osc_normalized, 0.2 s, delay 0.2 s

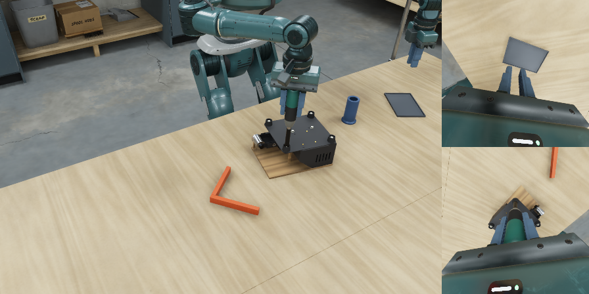R 598 -254 213, 0 1 -100, -71 -70 0, 30. L 501 346 150, 0 0 -100, 90 -43 0, 16. Base. Camera 1260 -852 794, -67 40 -63, 51 86 0

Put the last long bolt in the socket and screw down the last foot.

[-0.005, 0.004, -0.003, 0.000, 0.000, 0.000, 1.00, 0.000, 0.000, 0.000, 0.000, 0.000, 0.000, 0.71, 0.000, 0.000, 0.000]
